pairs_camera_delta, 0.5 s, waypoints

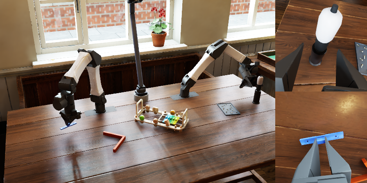R -389 175 1675, 1 90 43, 75 -29 60, 17. L 781 -41 1967, 19 78 -59, -98 9 -20, 75. Camera 952, -1 -90 -44

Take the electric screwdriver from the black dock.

R: position x=+104 y=+13 z=-79 rotation rx=-0.8 ry=-4.5 rz=-2.4 grip=-2 | L: position x=+4 y=+15 z=-9 rotation rx=-0.1 ry=+0.0 rz=+0.1
